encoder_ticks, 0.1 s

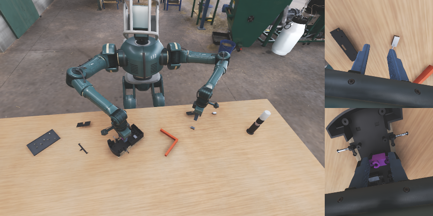R joints 105 27 -116 80 -72 78 101, 526 -161 68, -6 -4 -100, -80 -59 7, 36. L joints 114 61 -120 107 -81 79 97, 436 311 83, 0 0 -100, 82 -57 0, 35. Torso joints 273. Base. Camera 1002 -57 863, -64 15 -75, 16 99 6
3242,2352,725,2955,1226,2935,3195,36,3348,2746,683,3265,1122,2945,3151,35,273,0,0,2048

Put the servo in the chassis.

3231,2323,720,2917,1235,2964,3179,30,3348,2745,683,3265,1123,2945,3151,34,273,0,0,2048
